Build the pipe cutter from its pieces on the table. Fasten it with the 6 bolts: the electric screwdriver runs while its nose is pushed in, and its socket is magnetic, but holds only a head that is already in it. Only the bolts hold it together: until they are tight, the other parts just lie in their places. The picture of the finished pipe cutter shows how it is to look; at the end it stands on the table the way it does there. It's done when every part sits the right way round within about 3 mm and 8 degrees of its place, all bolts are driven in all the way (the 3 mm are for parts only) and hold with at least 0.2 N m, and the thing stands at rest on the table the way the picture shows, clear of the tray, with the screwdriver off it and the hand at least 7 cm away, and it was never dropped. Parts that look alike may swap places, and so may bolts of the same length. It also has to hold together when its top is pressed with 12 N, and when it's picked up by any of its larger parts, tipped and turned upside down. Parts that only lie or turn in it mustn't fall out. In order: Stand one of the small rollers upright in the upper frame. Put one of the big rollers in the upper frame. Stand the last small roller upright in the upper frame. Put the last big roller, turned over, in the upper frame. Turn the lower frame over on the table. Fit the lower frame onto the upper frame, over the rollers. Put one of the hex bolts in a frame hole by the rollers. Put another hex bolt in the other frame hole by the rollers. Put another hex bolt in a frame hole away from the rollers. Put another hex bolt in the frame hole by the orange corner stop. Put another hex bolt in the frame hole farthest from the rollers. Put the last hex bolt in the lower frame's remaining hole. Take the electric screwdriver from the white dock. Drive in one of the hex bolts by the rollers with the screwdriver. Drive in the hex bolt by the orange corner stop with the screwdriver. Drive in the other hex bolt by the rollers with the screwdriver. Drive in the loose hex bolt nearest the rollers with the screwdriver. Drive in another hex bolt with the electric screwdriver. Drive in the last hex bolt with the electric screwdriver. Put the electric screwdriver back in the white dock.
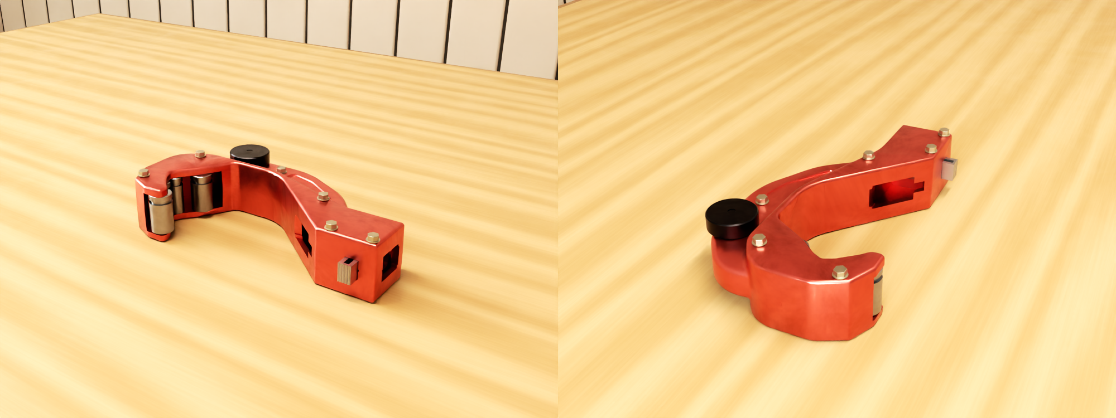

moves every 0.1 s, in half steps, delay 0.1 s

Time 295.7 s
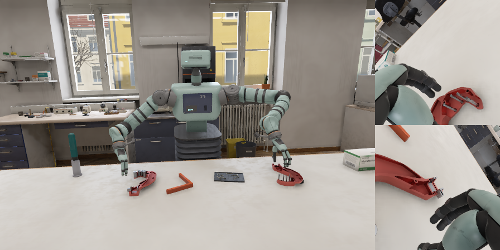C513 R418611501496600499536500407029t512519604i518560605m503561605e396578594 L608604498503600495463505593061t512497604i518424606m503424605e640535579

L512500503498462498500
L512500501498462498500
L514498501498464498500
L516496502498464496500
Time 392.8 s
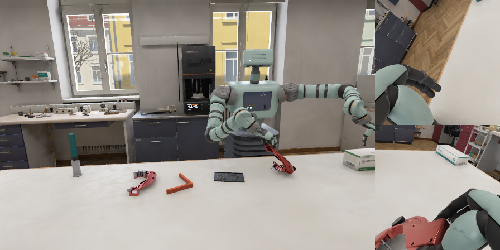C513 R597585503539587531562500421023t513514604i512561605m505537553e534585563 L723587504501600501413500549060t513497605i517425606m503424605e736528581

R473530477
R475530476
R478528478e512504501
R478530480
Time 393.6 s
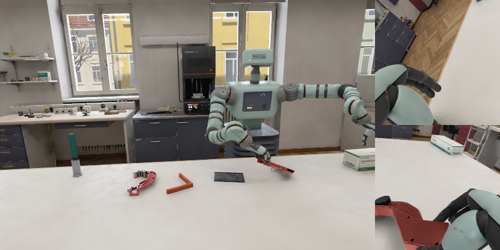C513 R586600493539587531562500422023t513514604i512561605m505537553e534585564 L723587504501600501413500549060t513497605i517425606m503424605e736528581

R485540488
R489538491
R491534495
R494532497
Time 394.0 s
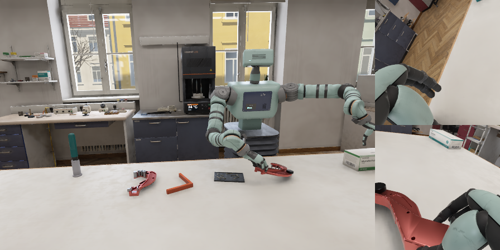C513 R582609490539587531562500422023t513514604i512561605m505537553e535586564 L723587504501600501413500549060t513497605i517425606m503424605e736528581

R494530497
R492530497
R491530495
R493526493500500502500
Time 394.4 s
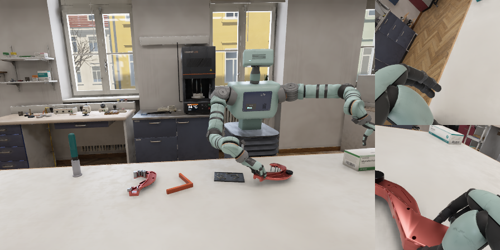C513 R581616489539587531562500422023t512513604i512561605m505537553e536586564 L723587504501600501413500549060t513497605i517425606m503424605e736528581

R495516492505500506500
R499508494507500507500
R502502498509500509500
R504498498509498509500
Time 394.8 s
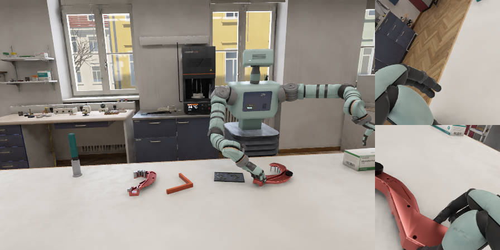C513 R580620487536587535562506422023t513513604i512561605m505537553e538584562 L723587504501600501413500549060t513497605i517425606m503424605e736528581

R502496498507498507500
hold
R498496502500500502500
hold
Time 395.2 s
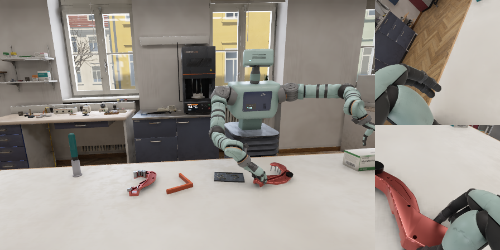C513 R580620487531586539563512423023t513513604i512561605m505537553e539581558 L723587504501600501413500549060t513497605i517425606m503424605e736528581

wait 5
R500498502t501513498i502487497
Rt499500500i500499500
R498498502t500499500i500501500
Rt500499500i500502500
Rt500499500i500502500
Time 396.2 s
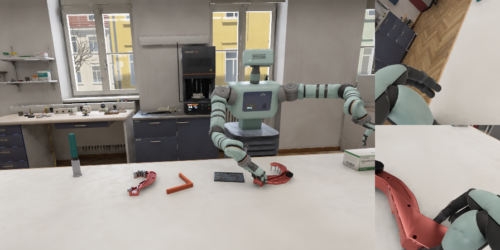C513 R580620486531587539563512423026t513511605i512563605m505537553e539581558 L723587504501600501413500549060t513497605i517425606m503424605e736528581

Rt500498500i500502500
Rt500493500i500508500m500499503
Rt500492500i500510500m500500505
Rt500494500m500500506
Rt500498500m500500505
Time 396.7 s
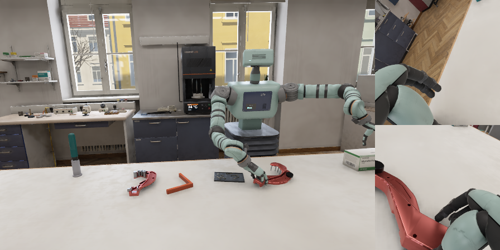C513 R580620487531587539563512423037t513505605i512572605m505537556e539581558 L723587504501600501413500549060t513497605i517425606m503424605e736528581

Rm500500504
Rm500500503
Rm500500502
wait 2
R500496502
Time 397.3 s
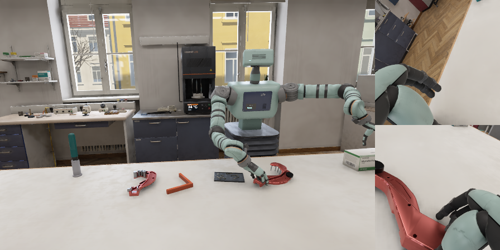C513 R580620486531587539563512423039t513504605i512574605m505537562e539581558 L723587504501600501413500549060t513497605i517425606m503424605e736528581

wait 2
R498492502
R496486500
R491474495
R485460488
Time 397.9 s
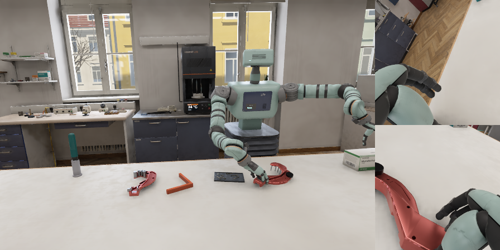C513 R580619486531587539563512423039t513504605i512574605m505537562e539581558 L723587504501600501413500549060t513497605i517425606m503424605e736528581

R477446494
R471434509
R472436517
R478452518e484496502
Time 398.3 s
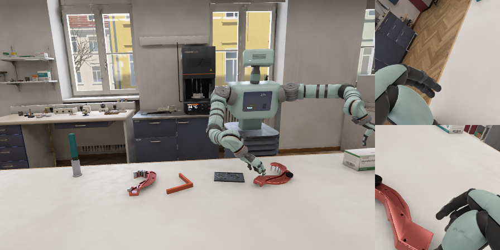C513 R575607486531587539562512423039t513504605i512574605m505537562e535578557 L723587504500600501413500549060t513497605i517425606m503424605e736528581

R485470512
R492488505
R498496502
hold
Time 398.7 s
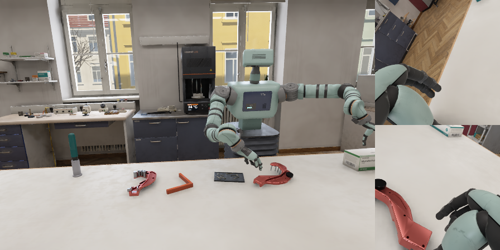C513 R573602487531587539563512423039t513504605i512574605m505537562e532578558 L723587504501600501413500549060t513497605i517425606m503424605e736528581

hold
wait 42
Ri501502500m500500501
Rt500496500i502506500m499501511
Rt500491500i503510500m498511529
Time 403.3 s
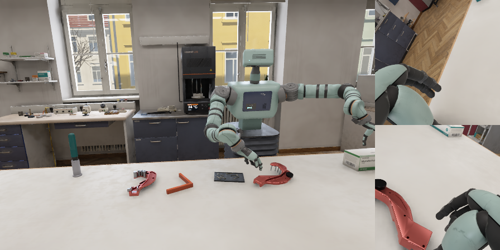C513 R573602487531587539563512423039t513504605i512574605m505537562e532578558 L723587504501600501413500549060t513497605i517425606m503424605e736528581

Rt500488499i504510500m498536540
Rt500489499i504510499m499546532
Rm500542515
Rm500524502
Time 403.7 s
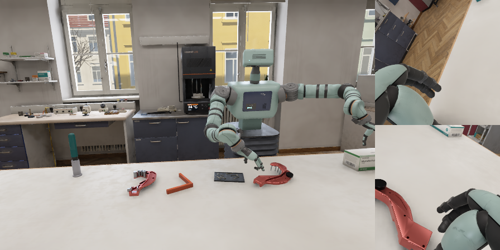C513 R573602487531587539563512423071t513492604i517587605m503564603e532578558 L723587504501600501413500549060t513497605i517425606m503424605e736528581

Rm500511500
Rm500505500
Rm500502500
hold
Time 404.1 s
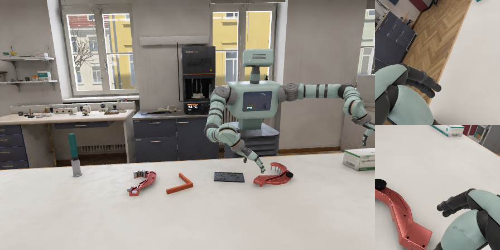C513 R573602487531587539563512423081t513489603i518588605m503590605e532578558 L723587504501600501413500549060t513497605i517425606m503424605e736528581

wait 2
Lt500494499i499505501m500505499
Lt502478491i497516502m500522492
Lt504469477i497528501m501534477
Lt504473468i499530498m502532464
Lt503485471i500521497m502519469
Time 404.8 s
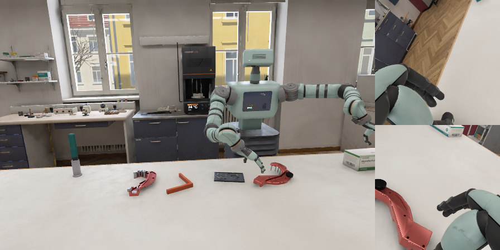C513 R573602487531587539563512423081t513489603i518588605m503590605e532578558 L723587504501600501413500549012t516471592i514443608m504452591e736528581

hold
Lt500499493i500503499
Lm500501495
Lt500500498m500500496
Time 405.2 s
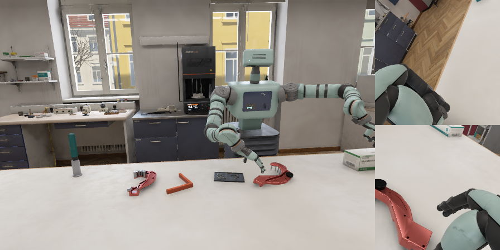C513 R573602487531587539563512423081t513489603i518588605m503590605e532578558 L723587504501600501413500549000t517463570i515460604m505464566e736528581

hold
hold
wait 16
L494496503500502500500
L478498504502510498500
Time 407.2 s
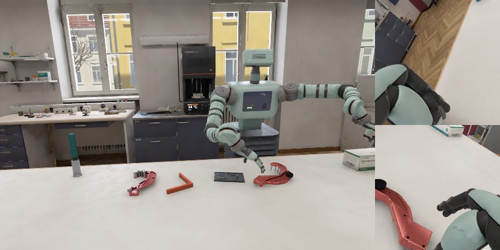C513 R573602487531587539563512423081t513489603i518588605m503590605e532578558 L723587504501600501413500549000t517463568i515461604m505463563e736528581

L463500508504520498500
L449502509504528496500
L439502510506534495500
L437504509508534495500
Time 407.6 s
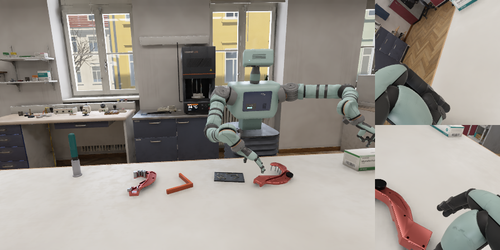C513 R573602487531587539563512423081t513489603i518588605m503590605e532578558 L714588505504600503422501563000t517463568i515461604m505463563e735529581

L438504506506534495500
L439504508506536495500
L437504509505536493500
L435504511503534494500
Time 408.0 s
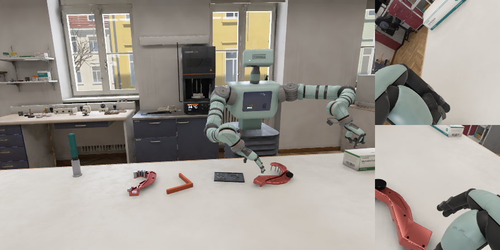C513 R573602487531587539563512423081t513489603i518588605m503590605e532578558 L701590507509599506442500581000t517463568i515461604m505463563e734531578

L435504513503536494500
L439502512503536494500
L441502510503534494500
L443502510503534494500
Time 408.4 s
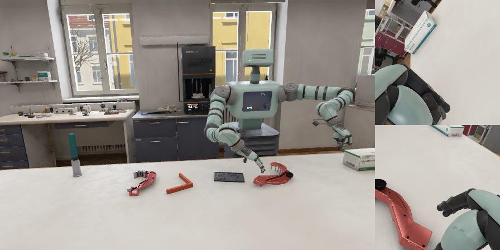C513 R573602487531587539563512423081t513489603i518588605m503590605e532578558 L687591509516599505466501594000t517463568i515461604m505463563e731533574

L439502510501536494500
L437502509501536494500
L435504509501534492500
L433504511501534492500e473510473
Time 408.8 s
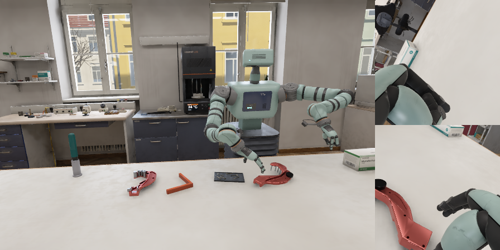C513 R573602487531587539563512423081t513489603i518588605m503590605e532578558 L674592510523597502492500600000t517463568i515461604m505463563e727536570

L433502513499536494500
L435504515499536494500
L439504514499534494500
L441502512497534492500
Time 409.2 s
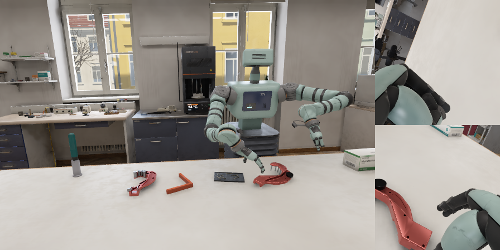C513 R573602487531587539563512423081t513489603i518588605m503590605e532578558 L660593512528596495519500598000t517463568i515461604m505463563e722538565

L439502512497536492500
L437502515497536494500
L437502515497536494500
L435502515497536494500
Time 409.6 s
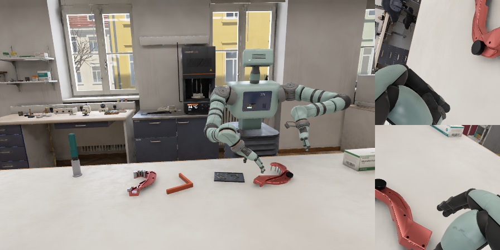C513 R573602487531587539563512423081t513489603i518588605m503590605e532578558 L647595514531594485544500590000t517463568i515461604m505463563e716541560

R502494504500502502500t500508501i500496501m500497500 L437502515495534494500e467506477
R516488502501506508500t500513501i500491501m500491500 L439502514495534494500
R530480501499510514500t500508501i500489500m500488500 L439502512495536494500
R546474497496514521500t500506500i500493499m500488500 L439502512493536495500
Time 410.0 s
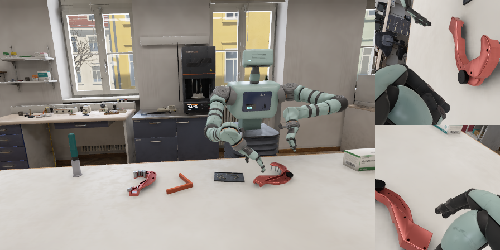C513 R575601487529588538560515421071t513498604i518580607m503584605e532578557 L633596516530592474567499575000t517463568i515461604m505463563e709543555

R558476500494518523500t500504500m500495500 L439504514494536497500
R563482506494520523500i500501499m500496500 L441504516494534497500
R565486509492520521500t500503500i500501500m500499500 L443504516494534497500
R570494519488522517500t500508500i500495500m500496499e538514502 L443502514494536497500
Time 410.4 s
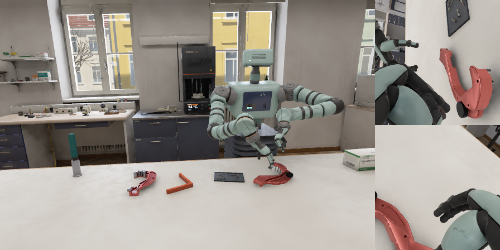C513 R587597487518593532545521413060t513503604i518576605m503576605e537577555 L619597519525589462584500554000t517463568i515461604m505463563e701545552

R574502531486522516500t501513500i500491500m500495499 L445504510494534499500
R567512543487518511500t500499500i500499500m501500500 L453512509494528499500
R555520547489514507500i500503500m500502501 L465520510496522498500
R538518538490510503500 L481524506
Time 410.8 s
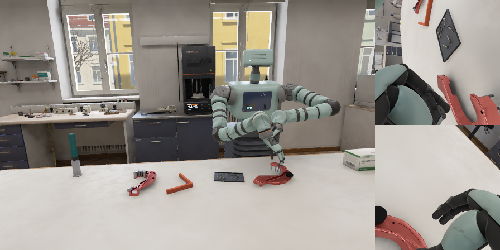C513 R602599493512597520529515406050t513509605i518571606m504573605e544582558 L608600520517587453594499533000t517463568i515461604m505463563e695547550

R523512526494506501500 L496520502
R510506515t500499500 L500510502
R503500506
hold
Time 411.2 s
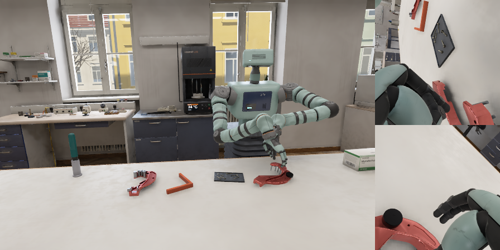C513 R606602498512598515525512404058t513504605i518574606m503575606e546586562 L606603520516587453595500531000t517463568i515461604m505463563e693550550

hold
hold
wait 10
L502502502
L506510497
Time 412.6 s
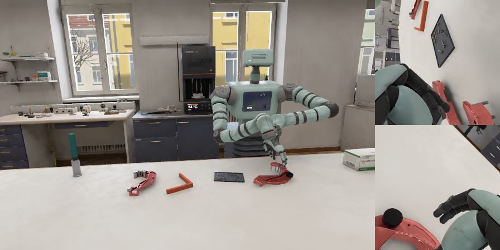C513 R606602498512598516526512404058t513504605i518574606m503575606e546586562 L606604520516587453595500531000t517463568i515461604m505463563e693550550

L507518493
L507526493e500510504
L504528496
L500522500
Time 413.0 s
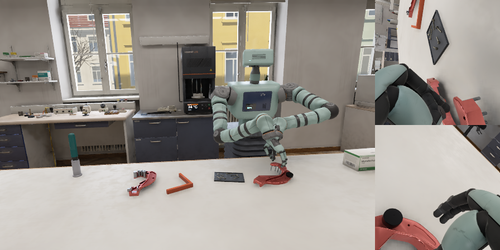C513 R606602498512598516526512404058t513504605i518574606m503575606e546586562 L608609519516587453595500531000t517463568i515461604m505463563e694552551

L497516506
L495510509
L495506509
L497504506i499498501
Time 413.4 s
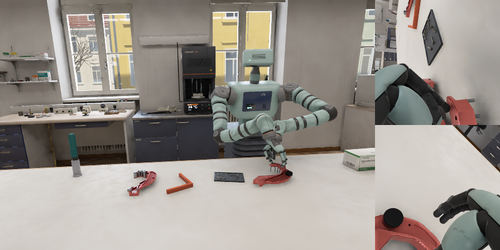C513 R606602498512598516526512404058t513504605i518574606m503575606e546586562 L607612520516587453595500531000t517463568i515461604m505463563e693555552

L498502504
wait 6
L500500502i499500500
hold
L500502502
Li500499500
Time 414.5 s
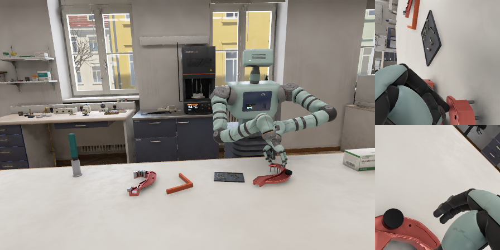C513 R606602498512598516526512404058t513504605i518574606m503575606e546586562 L606613520516587452595500531000t517463568i514460604m505463563e693556552

hold
hold
Li499498501
hold
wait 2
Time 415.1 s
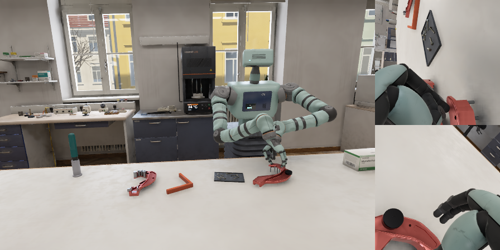C513 R606602498512598516526512404058t513504605i518574606m503575606e546586562 L606613520516587452595500531000t517463568i514460605m505463563e693556552

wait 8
R500504498
R501522488
R500540480
R499554470498502502500
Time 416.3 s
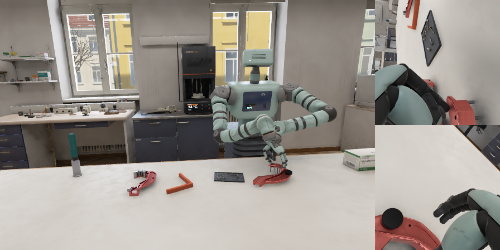C513 R606605496512598516526512404058t513504605i518574606m503575606e546586562 L606613520516587452595500531000t517463568i514460605m505463563e693556552

R499558472
R499550488
R500536502
R501526506
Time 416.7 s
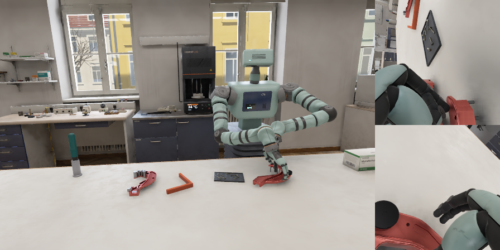C513 R606617491511598515525512404058t513504605i518574606m503575606e547586562 L606613520516587452595500531000t517463568i514460604m505463563e693556552

R501516506
R500506504
R500502504
hold
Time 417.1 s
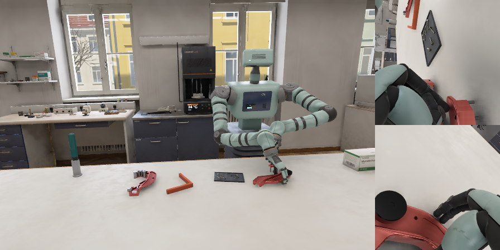C513 R606621492511598515525512404058t513504605i518574606m503575606e547588564 L606613520516587452595500531000t517463568i514460605m505463563e693556552

hold
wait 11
R500496500500500498500
hold
hold
